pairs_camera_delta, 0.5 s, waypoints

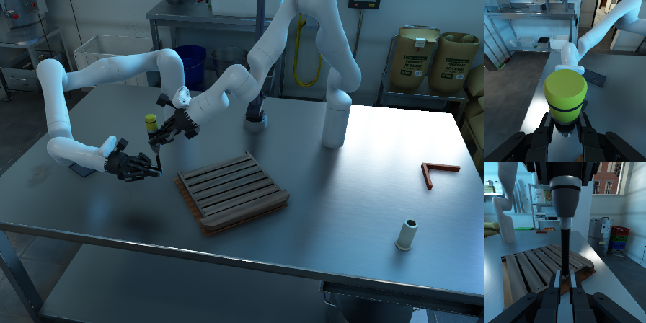R -281 30 1243, 98 21 -8, -19 60 -78, 11. L -250 -73 1156, -80 42 43, 11 -61 79, 31. Camera 914, 0 -79 -61

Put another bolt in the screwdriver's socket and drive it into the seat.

R: position x=+0 y=+1 z=+1 rotation rx=+0.1 ry=+0.1 rz=+0.0 | L: position x=+0 y=-8 z=-6 rotation rx=+0.1 ry=-0.1 rz=+0.2 grip=-31
